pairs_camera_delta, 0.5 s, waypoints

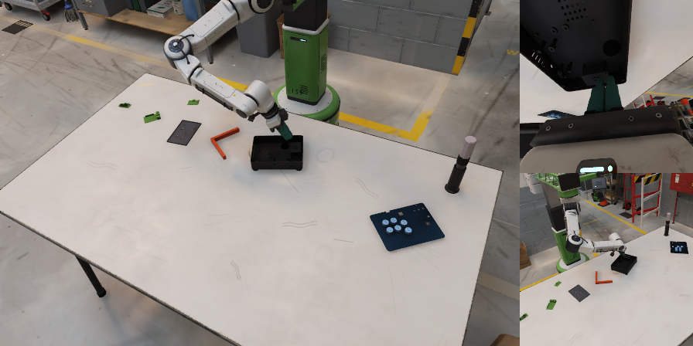R 108 -147 1568, 53 61 59, 8 -73 68, 6. Base. Camera 1897, -9 -68 -73

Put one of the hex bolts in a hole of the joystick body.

position x=+2 y=+16 z=+17 grip=-3 | base forward=+0 left=+0 turn_left=+0.0
